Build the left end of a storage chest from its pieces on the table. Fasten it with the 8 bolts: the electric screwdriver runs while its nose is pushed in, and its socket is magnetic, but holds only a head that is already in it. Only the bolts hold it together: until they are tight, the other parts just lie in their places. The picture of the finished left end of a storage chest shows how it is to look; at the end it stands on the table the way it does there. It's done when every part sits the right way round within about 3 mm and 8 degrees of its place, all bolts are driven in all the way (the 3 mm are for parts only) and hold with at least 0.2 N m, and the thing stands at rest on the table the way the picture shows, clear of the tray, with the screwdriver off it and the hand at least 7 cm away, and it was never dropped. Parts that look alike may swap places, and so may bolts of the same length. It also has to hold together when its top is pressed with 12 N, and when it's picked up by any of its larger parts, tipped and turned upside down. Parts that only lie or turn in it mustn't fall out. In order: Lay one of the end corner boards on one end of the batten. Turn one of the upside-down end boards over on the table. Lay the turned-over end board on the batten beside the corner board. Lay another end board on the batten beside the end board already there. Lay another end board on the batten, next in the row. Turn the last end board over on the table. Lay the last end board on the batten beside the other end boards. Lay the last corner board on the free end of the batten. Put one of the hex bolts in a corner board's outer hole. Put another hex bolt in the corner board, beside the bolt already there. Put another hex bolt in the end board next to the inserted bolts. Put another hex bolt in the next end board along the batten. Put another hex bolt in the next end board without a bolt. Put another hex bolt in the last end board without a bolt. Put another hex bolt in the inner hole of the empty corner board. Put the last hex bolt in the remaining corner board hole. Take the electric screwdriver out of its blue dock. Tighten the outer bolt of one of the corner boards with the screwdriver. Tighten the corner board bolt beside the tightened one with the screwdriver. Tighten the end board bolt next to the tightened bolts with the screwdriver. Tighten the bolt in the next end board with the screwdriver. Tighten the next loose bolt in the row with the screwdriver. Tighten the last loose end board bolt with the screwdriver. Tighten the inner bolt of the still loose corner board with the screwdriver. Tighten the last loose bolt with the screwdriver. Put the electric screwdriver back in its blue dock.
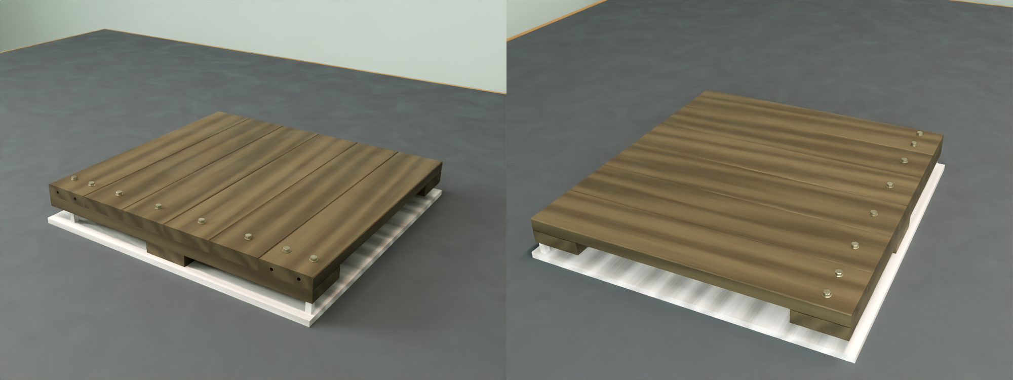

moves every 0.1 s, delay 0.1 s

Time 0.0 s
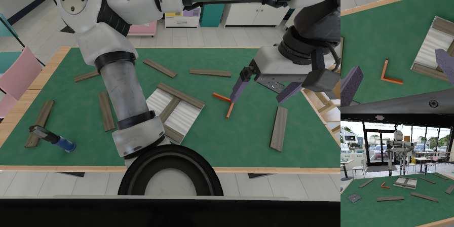C558 R555569301500600501400500501110e467527318

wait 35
R500497500
R500490500e500490500
R500483500e500482500
R500480500e500478500
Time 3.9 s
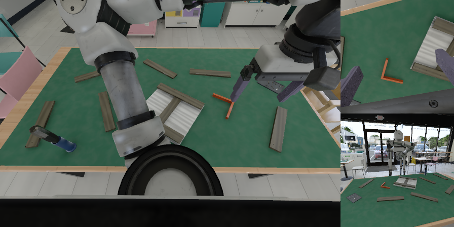C558 R555568301500600501400500501110e467528318

R500485500
R500492500e500491500
hold
R500499500
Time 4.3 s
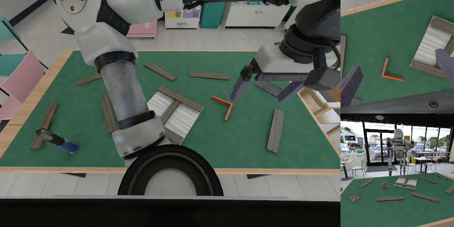C558 R555569301500600501400500501110e467527318

hold
hold
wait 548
R503504500500501500500e504504505
R507508500e509509510
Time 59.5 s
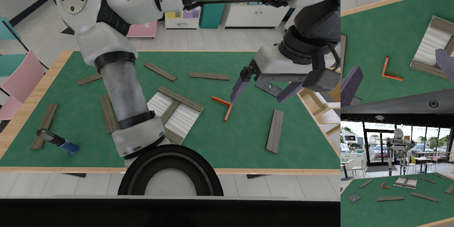C558 R555569301500600501400500501110e467526318

R516517500500503500500e520519520
R524526500500505500493e531529529
R531534500500507500500e538528528
R536539501500507500486
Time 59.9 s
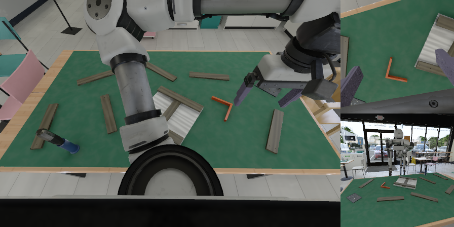C558 R560575301500600501400500505110e475533325

R538541500500507500500
R539541500500508499480
R540541501500508499500
R540542501500508499493
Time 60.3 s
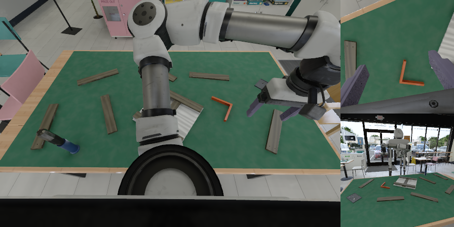C558 R575592301499600500401499516090e491541332

R540542501501508499500
R539542501501508499493
R539541501500508500500
R539541500500508500496
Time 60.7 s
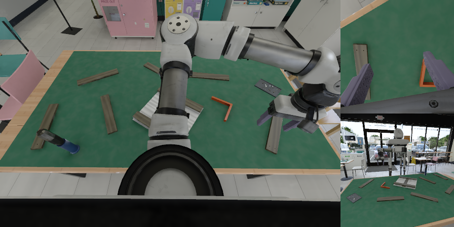C558 R591609302499600501404499527076e508549335

R540542500500508499500
R540542501500508499500
R540542502500508499500
R540542502501508499500
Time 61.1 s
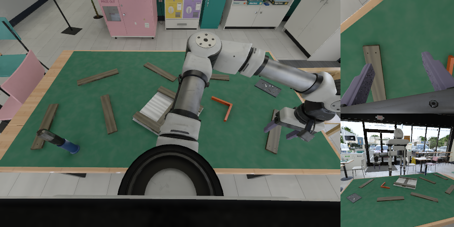C558 R607626302499600500407499538072e524559335

R539541502501508499500
R537540502500507499500
R531536502500506499500
R524531501500505499500
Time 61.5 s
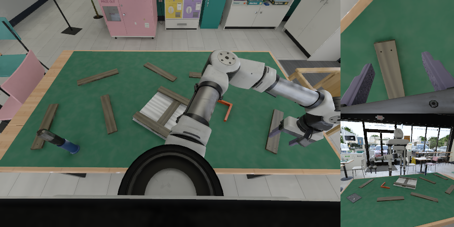C558 R623643302499600501412499548072e539570330

R515527501
R508527501500501499500
R503524501
R502518500
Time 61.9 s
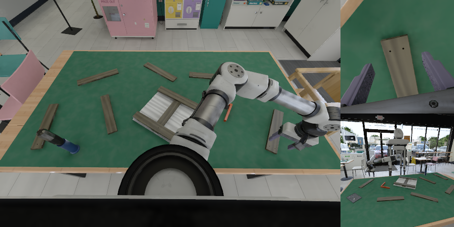C558 R630655302500600501414499552072e545577327

R500510500
hold
R500500501
hold
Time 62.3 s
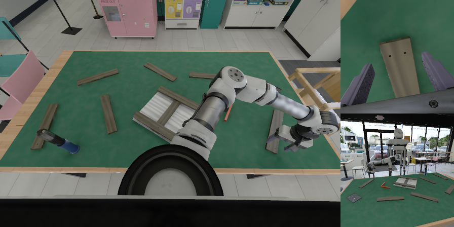C558 R630660302500600501414500552072e546580327

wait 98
R500501500500500500495
R501505502
R502511504500500500491
R502516505
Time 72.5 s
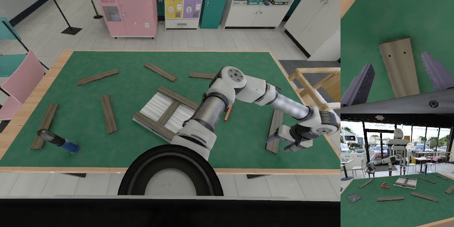C558 R630661303500600501414500552072e546580327

R501517504
R501516503
R501513501
R500508500
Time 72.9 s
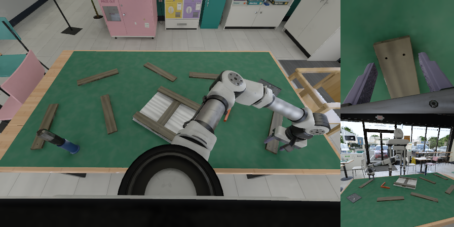C558 R631667304500600501414500552063e547583326

R500502500500500500503
R500500500
R500500500500500500460
R500500500500500500460
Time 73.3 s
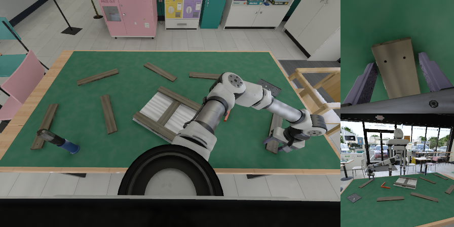C558 R631669304500600500414500552063e547585325

R500500500500500500460
R500500500500500500460
R500500500500500500490
R500500500500500500490
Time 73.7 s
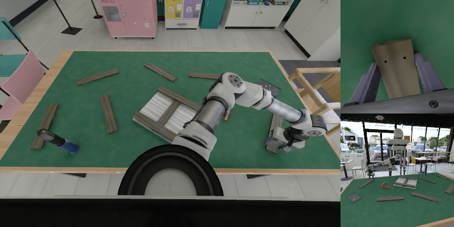C558 R631669304500600500414500552051e547585325

R500500500500500500490
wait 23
R500499500
R500495500
R500489500
R500477500
R500465500
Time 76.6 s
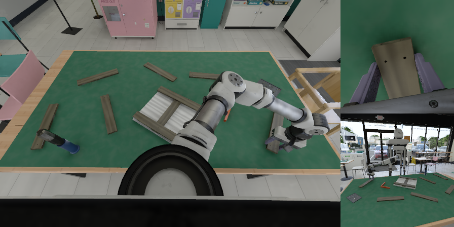C558 R631666304500600500414500552051e547584326

R495456504501495500500
R488454508501489500500
R478466513500480500500
R471483517500472500500
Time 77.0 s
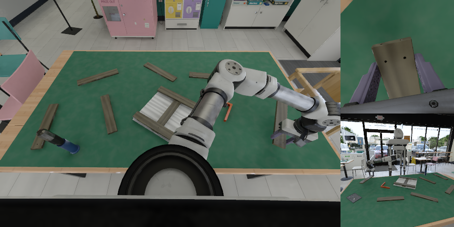C558 R628649306500600501410500543051e543575328

R466496520500467500500
R466500521500467500500
R466500521500467500500
R466500521500467500500
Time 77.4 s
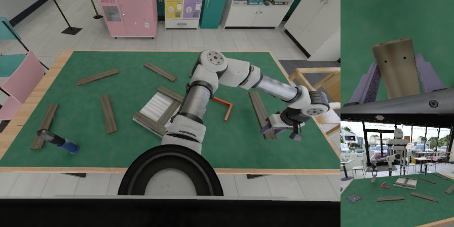C558 R615647314500600501400500498051e530570334

R465500521500466500500
R464500520500466501500
R464500520500467501500
R465499520500467500500
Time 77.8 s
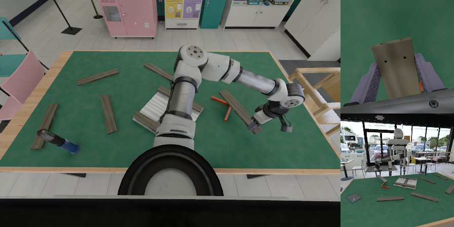C558 R600647322499600500412500452051e515568338

R465500521500467500500
R465500521500467500500
R466500520500467501500
R466499520500466501500
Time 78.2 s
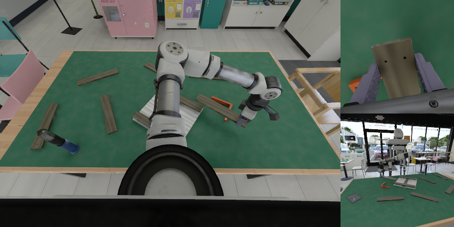C558 R586647331500600500443500417051e500566339

R466499520500466501500
R466499522501467500500
R466500521501467500500
R466500521500467501500
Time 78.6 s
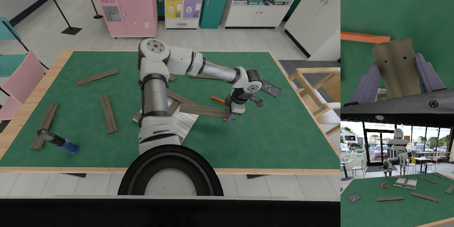C558 R573647340500600500488500401051e487564338

R465499520500467501500
R465499521500467501500
R465499520500467500500
R465500520500467500500e471500490
